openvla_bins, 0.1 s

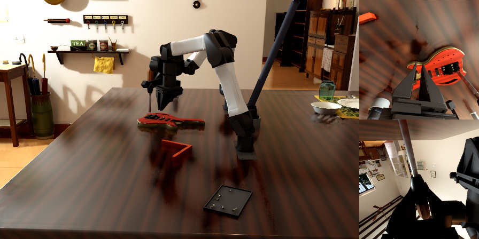R -141 -153 1666, -71 27 -65, 71 23 -67, 27. L -83 -51 1555, -3 96 29, -56 -26 79, 14. Camera 1262, 1 -96 -28

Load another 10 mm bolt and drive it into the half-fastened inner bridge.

128 128 128 128 128 128 58 129 130 121 129 118 126 48
